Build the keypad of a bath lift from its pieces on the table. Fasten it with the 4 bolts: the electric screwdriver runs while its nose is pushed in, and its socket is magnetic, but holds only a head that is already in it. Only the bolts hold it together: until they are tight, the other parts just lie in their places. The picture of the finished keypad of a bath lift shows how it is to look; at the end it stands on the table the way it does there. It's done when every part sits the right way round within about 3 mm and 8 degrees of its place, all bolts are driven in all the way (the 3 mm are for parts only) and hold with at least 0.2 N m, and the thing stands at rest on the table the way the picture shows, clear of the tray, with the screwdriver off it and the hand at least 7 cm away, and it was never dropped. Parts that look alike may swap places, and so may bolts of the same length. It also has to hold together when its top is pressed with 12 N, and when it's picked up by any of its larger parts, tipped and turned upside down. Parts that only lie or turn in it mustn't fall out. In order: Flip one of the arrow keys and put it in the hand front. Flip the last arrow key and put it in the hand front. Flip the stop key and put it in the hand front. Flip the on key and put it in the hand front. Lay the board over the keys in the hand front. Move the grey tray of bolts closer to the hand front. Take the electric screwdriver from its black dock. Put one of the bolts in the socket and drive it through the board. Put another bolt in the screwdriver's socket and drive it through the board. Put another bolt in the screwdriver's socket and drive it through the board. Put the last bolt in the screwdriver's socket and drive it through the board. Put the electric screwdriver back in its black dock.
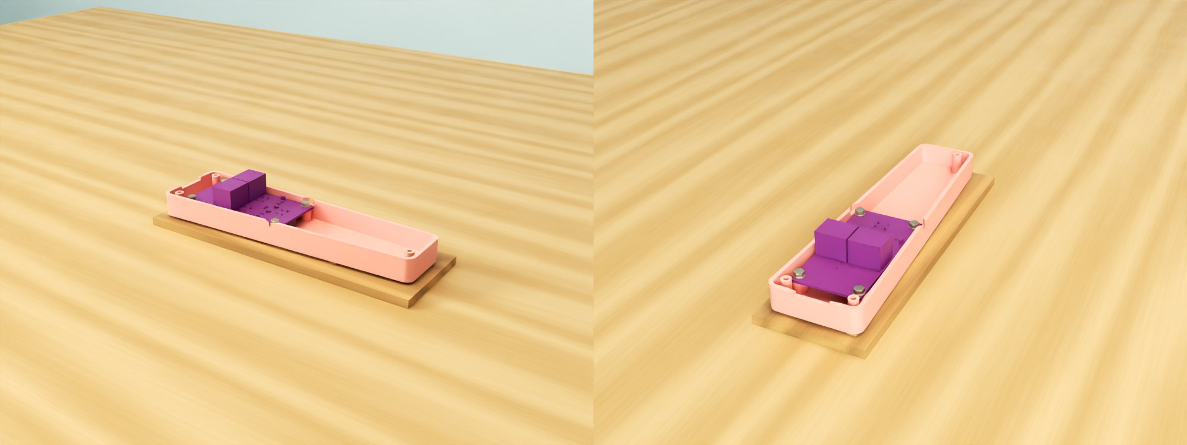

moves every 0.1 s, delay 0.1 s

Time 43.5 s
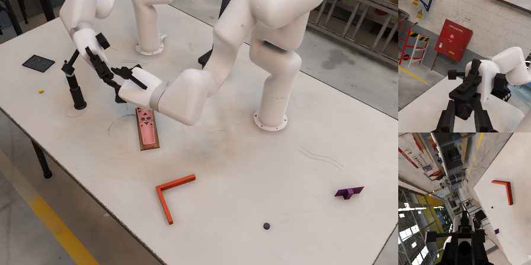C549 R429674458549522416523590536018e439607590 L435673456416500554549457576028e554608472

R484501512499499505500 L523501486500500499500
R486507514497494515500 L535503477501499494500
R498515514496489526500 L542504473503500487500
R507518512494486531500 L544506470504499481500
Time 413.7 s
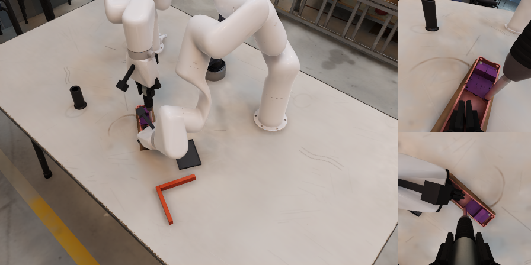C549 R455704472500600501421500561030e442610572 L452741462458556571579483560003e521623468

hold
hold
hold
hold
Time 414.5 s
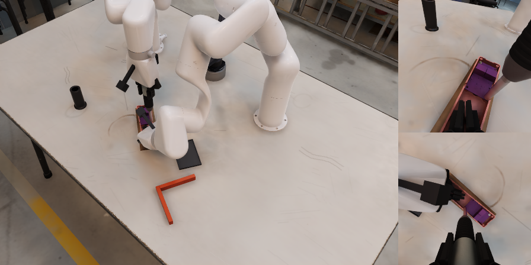C549 R455705472500600501421500561030e442610573 L452741462458556571579483560003e521623468

hold
hold
hold
hold
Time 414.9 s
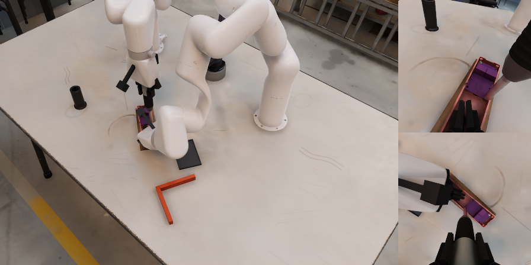C549 R455705473500600501421500561030e442610573 L452741462458556571579483560003e521623468

hold
hold
hold
hold
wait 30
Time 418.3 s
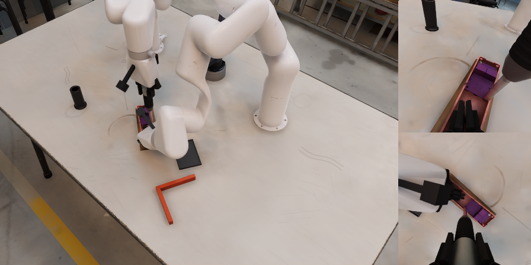C549 R455705473500600501421500561030e442610573 L452741462458556571579483560003e521623468

hold
hold
hold
hold
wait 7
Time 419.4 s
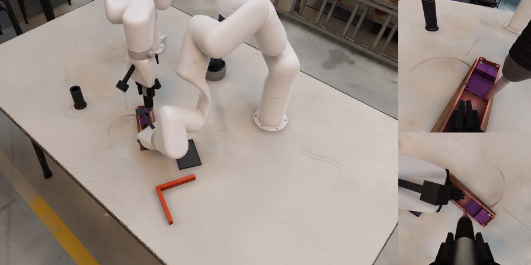C549 R455705473500600501421500561030e442610573 L452741462458556571579483560003e521623468

hold
hold
hold
hold
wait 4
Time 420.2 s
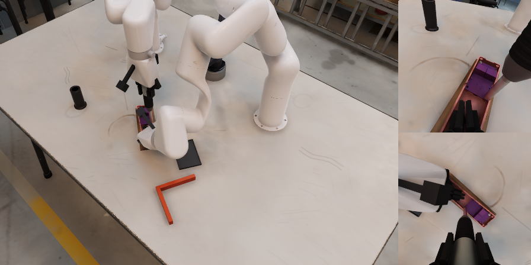C549 R455705473500600501421500561030e442610573 L452741462458556571579483560003e521623468

hold
hold
hold
hold
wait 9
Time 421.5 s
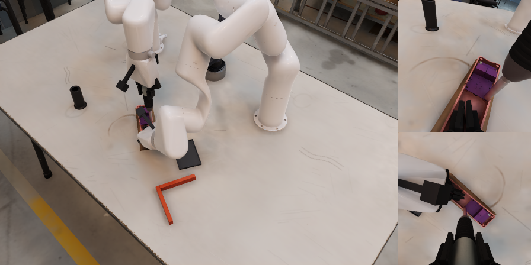C549 R455705473500600501421500561030e442610573 L452741462458556571579483560003e521623468

hold
hold
hold
hold
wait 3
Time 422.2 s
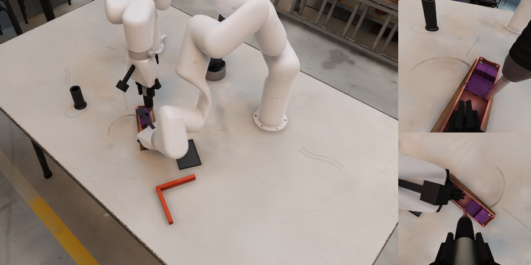C549 R455705473500600501421500561030e442610573 L452741462458556571579483560003e521623468

hold
hold
hold
hold
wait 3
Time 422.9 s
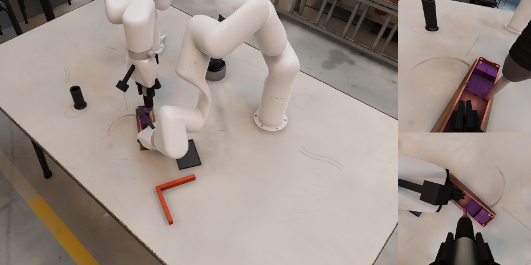C549 R455705473500600501421500561030e442610573 L452741462458556571579483560003e521623468

hold
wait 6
R500504502
R500496502
R501484502
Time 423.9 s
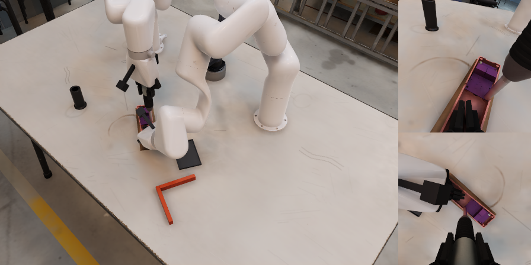C549 R455704473500600500421500561030e442609573 L452741462458556571579483560003e521623468

R501472500
R498460498
R490459501
R481464505 L503502501500500499505
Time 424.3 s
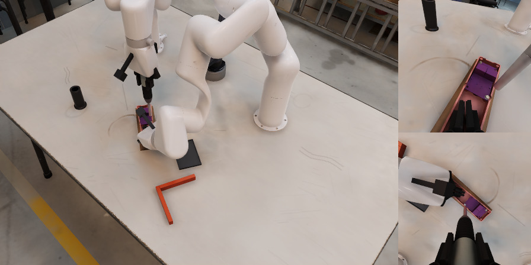C549 R453691473500600500421500561030e445608578 L452741462458556571579483560003e521623468

R471473507 L504492499
R464481509 L507481494497501499500
R461487511 L512473485487504500500
R461488512 L519476481477508499500
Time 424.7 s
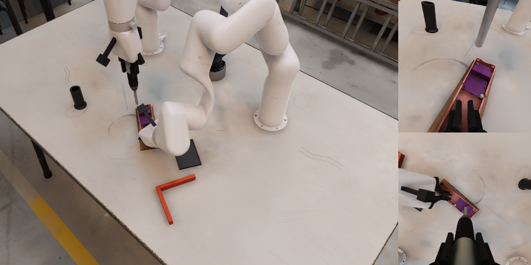C549 R442683477501600500421500561030e446607582 L454736460459558570579485559008e524620468

R461489512 L525486481470511498500
R460491512 L528497482467514496500
R460493513 L527502481468515495500
R460494513 L524502482471515495500
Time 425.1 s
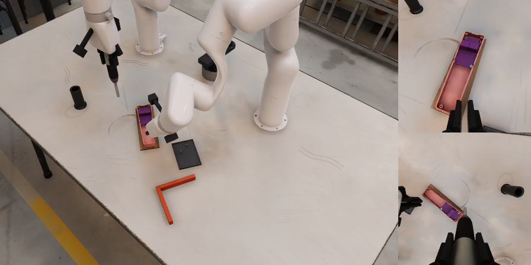C549 R423679483501600500421501561030e447607587 L466731451472587541589507544008e546610474

R462496513 L521502485474514494500
R462497513 L519503486476513493500
R464498512500500501500 L517504487478513493500
R467499511 L517505488480512493500
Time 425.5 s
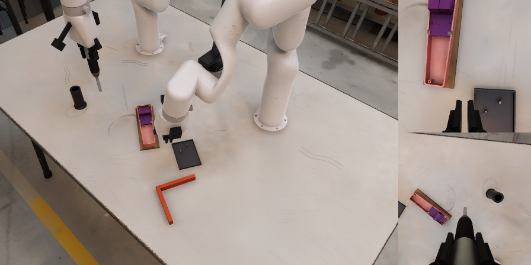C549 R407678488500600500421500561030e446607588 L474732444486598513597511523008e554608475

R472500508 L515504490482511492500
R476501506 L515505490483510492500
R482500505 L513508490485510492500
R486500504 L512513492487509493500
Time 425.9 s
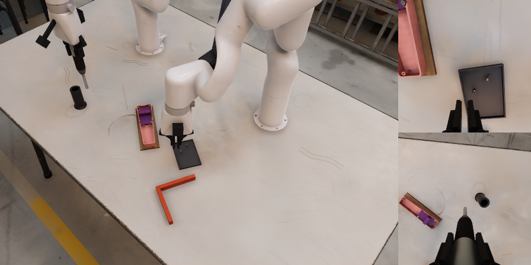C549 R398678491500600500421500561030e445607587 L480734441495600493600505508008e557607475

L508515495492506495500
R498500500 L505515498
L501508499499500499500
hold
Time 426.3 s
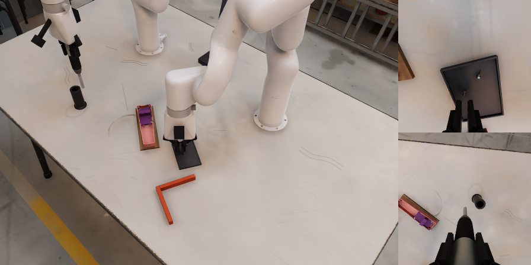C549 R395679492500600500421500561030e444607587 L483740439500599483600500501008e552608475

hold
R501499500
hold
hold
R500499500
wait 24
L500501500
L500503500
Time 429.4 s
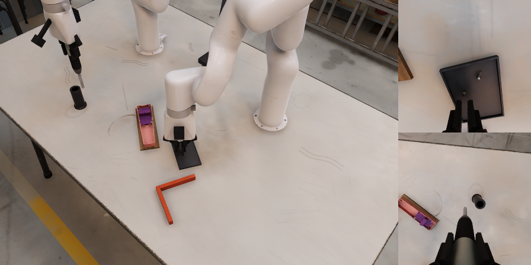C549 R395678492500600500421500561030e444607587 L482740439500599483600500501008e551608475

L500506500
L500507500
L500507500
L500505500
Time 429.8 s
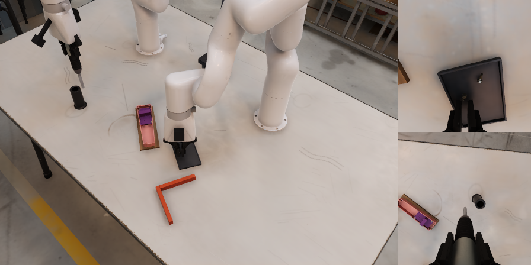C549 R395678492500600500421500561030e444607587 L482742439501599483600500501008e549609475

L500504500
L500503500
L500502500
hold
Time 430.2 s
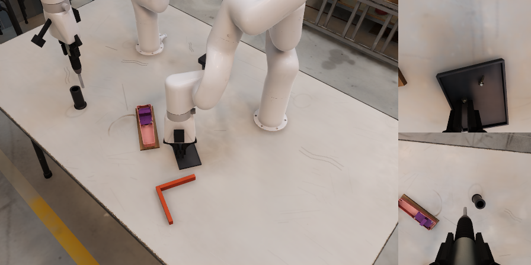C549 R395678492500600500421500561030e444607587 L482743439501599483600500501007e547609475

L500502500500500500495
hold
hold
hold
hold
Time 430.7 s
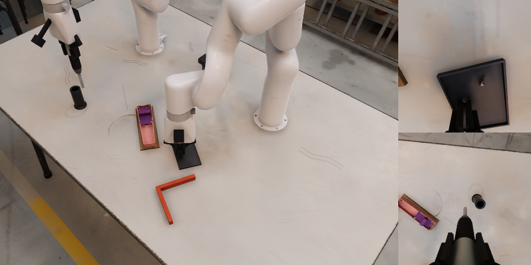C549 R395678492500600500421500561030e444607587 L482744439500599483600500501002e547609475

hold
hold
hold
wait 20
R504498498500502500500 L501497500
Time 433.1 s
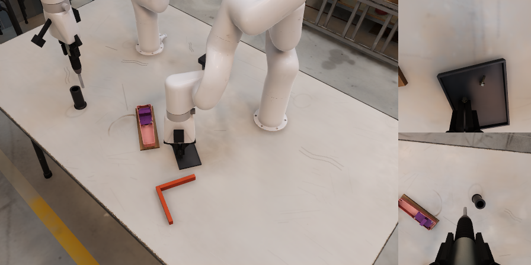C549 R395678492500600500421500561030e444607587 L482744439500599483600500501002e547609475

R514496492500506500500 L500487499500499500500
R526494485500510500500 L493477494501497501500
R537492479500515501500 L482474486502493503500
R542492476500518500500 L476478480506489505500
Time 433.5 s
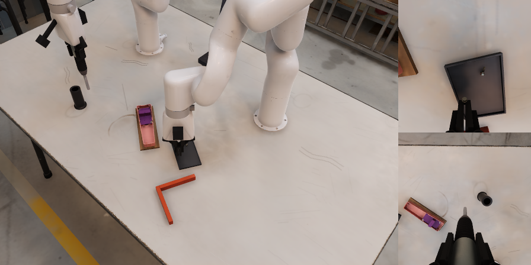C549 R402677488500600500428500570030e444607586 L481737437500599484600501504002e551608475

R546492475500519500500 L476485477510485507500
R543494477500519500500 L482491478514484509500
R545495477500519500500 L489493483517485511500
R546495476500520500500 L496494489519487512500
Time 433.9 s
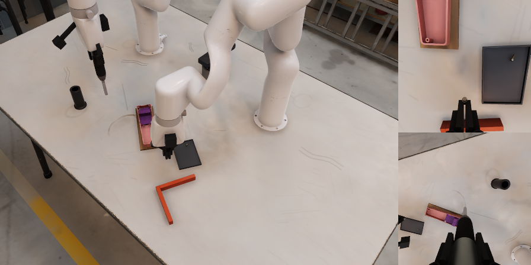C549 R424674476499600500453500588030e443608581 L471731427489599502595510528002e548609473

R545497477500520500500 L504495497522489512500
R544498477499519500500 L509495501525490513500
R547500476499519500500 L514495503529490514500
R547501475499519501500 L517495506531492515500
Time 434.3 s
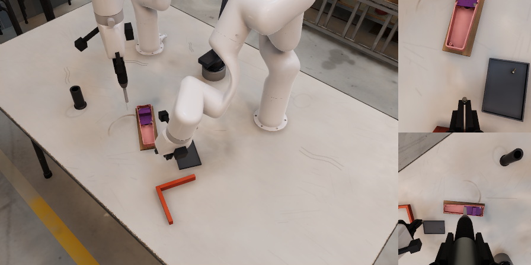C549 R443673466499600500480500598030e441609573 L475729427469589533588513546002e548610470

R546505475500520500500 L521495508533493515500e484508481
R547506475500519500500e495513467 L522494512534494515500
R544507476500518500500 L518494518534496514500
R542507476499518500500 L511494523531497512500
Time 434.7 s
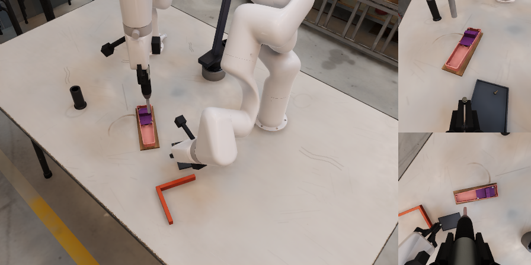C549 R459676457498600500505500600030e439613563 L482727431451563560581508558002e543612464

R536506479499516500500 L498496528521499508500
R530505483499513500500 L489499527511500504500
R522504488499510500500 L488501522
R515503493499507500500 L492501515
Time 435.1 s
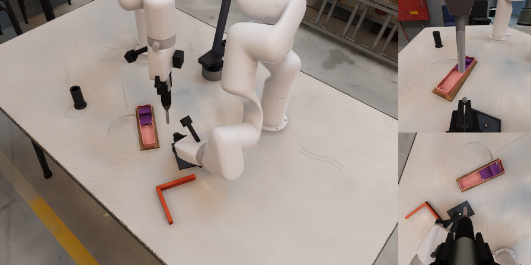C549 R475679448498600500528501596030e442621549 L480726442445540573580500560002e537617457

R507501497 L496500507
R501499499500501500500 L499500503
hold
hold
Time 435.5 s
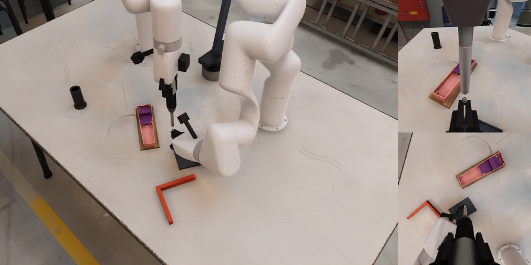C549 R476679447498600500531501595030e443622548 L479726444445540573580500560002e537616458

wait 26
R500500500
R500503501
R500507501 L500500500500501500500
R500508500
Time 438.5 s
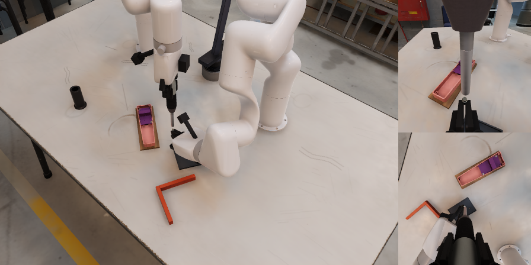C549 R477681447498600500531501595030e443621548 L479726444445540573580500560002e537616458

R500506499 L500499500500501500500
R500504500
R500503500
R500502500
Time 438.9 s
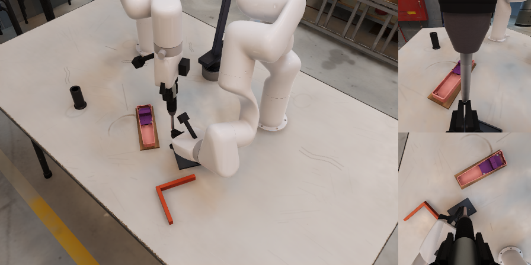C549 R477683447498600500531501595030e443621548 L479726444446540574581500559002e537616458

R500503500
hold
hold
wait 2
L500499499
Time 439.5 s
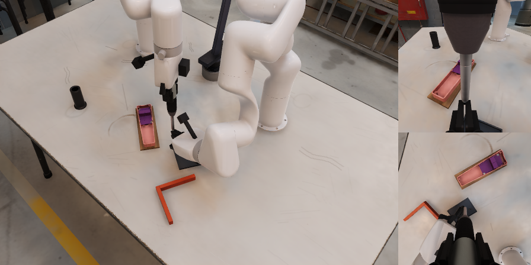C549 R477683447498600500531501595030e443621548 L479726444446541574581500559002e537616458

hold
hold
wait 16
R500501500500497500500
R500500500500494500500
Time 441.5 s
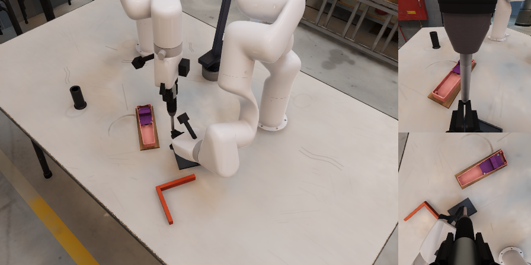C549 R477683447498600500530501595030e443621548 L479726444446541574581500559002e537616458

R500500500500487500500
R500500500500480500500 L500499500
R500500500500474500500
R500500500500469500500
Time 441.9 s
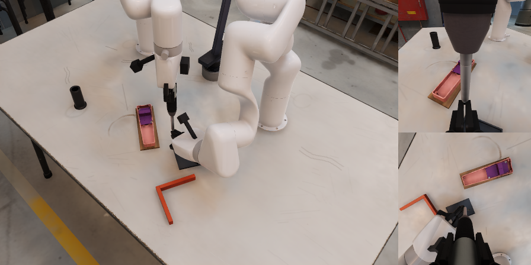C549 R477683447498600499508501600030e442621548 L479726444446540574581500559002e537616458

R500499500501466500500
R500498500501465500500e493503496
R500499500501466500500
R500498500500466500500
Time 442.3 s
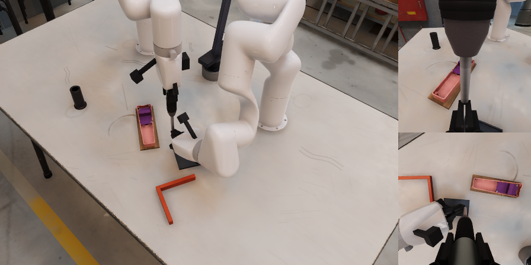C549 R476684447498600498460501592030e440622548 L479726444446540574581500559002e537616458

R500498500501468500500
R500499500501471500500
R500500501501479500500
R500500501501487500500
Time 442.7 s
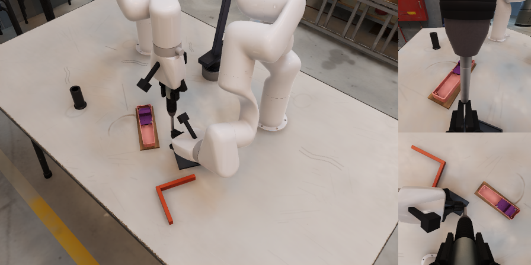C549 R477684447499600498424501565030e438622548 L479726444446540574581500559002e537616458

R500500501501493500500
hold
hold
hold
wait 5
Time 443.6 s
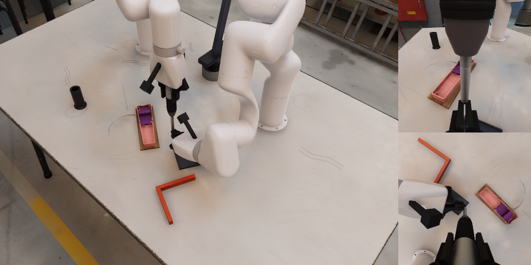C549 R477684447499600498419501559030e438622548 L479726444446540574581500559002e537616458

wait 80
R500498501
L500500500500500500514
L500500500500500500508
hold
hold
R500492500
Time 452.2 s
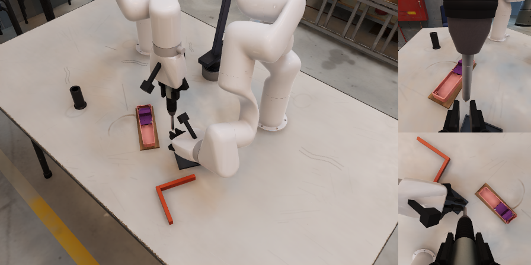C549 R477684447499600499419500559030e438622547 L479726444446540574581500559014e537616458

R499482501499500500500
R493477510 L504502495
R484483526 L511504486
R476493538501501499500 L507503486501500499493
